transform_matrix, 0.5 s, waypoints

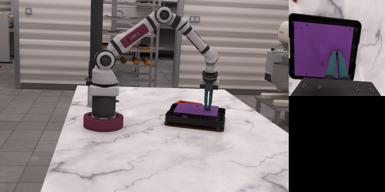R 475 77 74, 7 20 -98, 95 -32 1, 6. Camera -8 -1574 498, 11 97 -22, 99 -10 5
matrix: 0.315 0.946 0.075 0.475 0.926 -0.324 0.196 0.077 0.210 0.007 -0.978 0.074; gripper: 0.006

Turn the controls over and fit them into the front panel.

matrix: 0.317 0.946 0.065 0.476 0.924 -0.324 0.204 0.078 0.215 -0.004 -0.977 0.063; gripper: 0.001
